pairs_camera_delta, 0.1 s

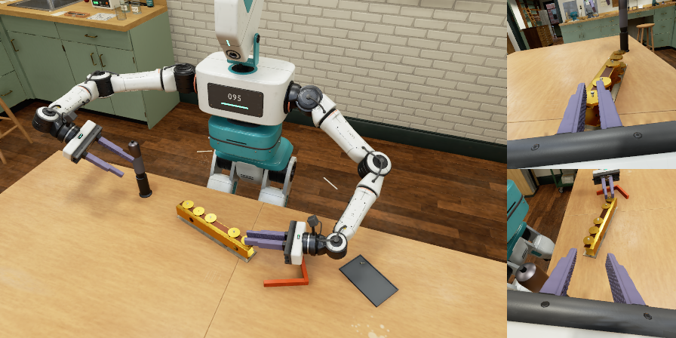R -409 -9 1065, 81 53 26, -33 78 -54, 50. L -12 211 1028, -96 -4 27, 24 -60 76, 18. Base. Camera 895, 2 -77 -64

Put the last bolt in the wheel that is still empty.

R: position x=+0 y=+0 z=+0 rotation rx=+0.1 ry=+0.0 rz=+0.1 | L: position x=+0 y=-1 z=+0 | base forward=+0 left=+0 turn_left=+0.0
